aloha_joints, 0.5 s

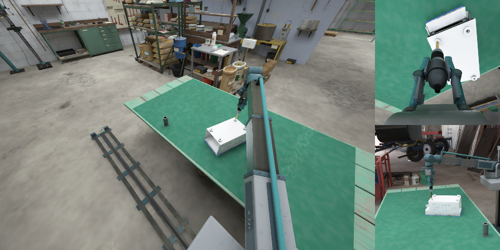R joints -31 103 208 208 0 -102 69, 781 442 278, 0 1 -100, -61 -79 -1, 29. Torso joints 580. Base. Head 44 46. Camera 12 225 811, 50 48 -72, 69 -72 0
[-0.543, 1.795, 0.208, 0.208, 0.007, -1.786, 1.203, 0.31, 0.580, 0.000, 0.000, 0.000, 0.762, 0.802]

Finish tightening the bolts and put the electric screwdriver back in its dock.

[-0.543, 1.790, 0.208, 0.208, 0.007, -1.783, 1.204, 0.00, 0.580, 0.000, 0.000, 0.000, 0.762, 0.802]
